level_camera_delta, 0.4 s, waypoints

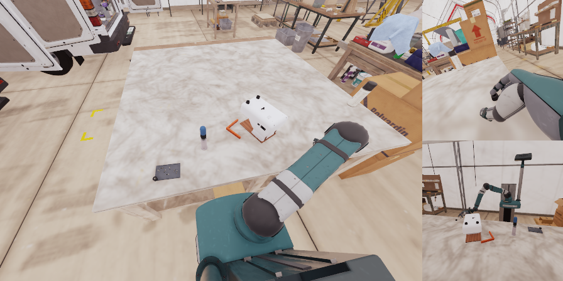R 696 742 521, 19 51 84, 98 -3 -21, 23, tips 15 21 125, 15 74 125, 6 43 74. Base. Camera 801, 0 80 59, 100 0 0

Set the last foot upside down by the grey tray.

R547534482508510502501t500500500i500500500m500500500 B500500500
